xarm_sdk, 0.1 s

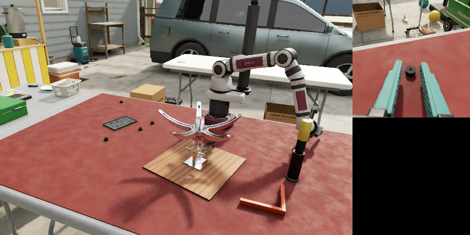R -44 471 31, -83 37 -42, 41 91 -1, 29. Camera 1217 218 557, -86 -32 -40, -36 93 3
arm.set_servo_cartesian([-44.0, 471.4, 30.7, -179.1, -64.9, 155.1])
arm.set_gripper_position(305)

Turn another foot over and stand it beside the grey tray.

arm.set_servo_cartesian([-50.0, 474.5, 22.6, -179.2, -65.0, 155.0])
